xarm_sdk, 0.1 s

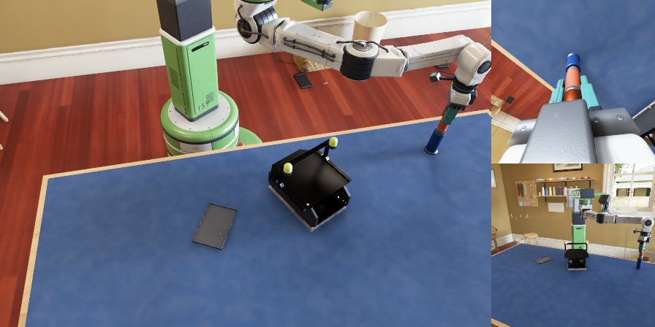R 927 321 923, 0 1 -100, 47 -88 -1, 30. Base. Camera 1205 -844 1819, -49 44 -75, 67 74 0
arm.set_servo_cartesian([927.2, 321.4, 922.5, -179.5, 0.0, 28.1])
arm.set_gripper_position(273)
base.move(0.0, 0.0, 0.0)

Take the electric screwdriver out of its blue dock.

arm.set_servo_cartesian([926.8, 322.3, 950.0, -179.9, 0.2, 28.1])
arm.set_gripper_position(4)
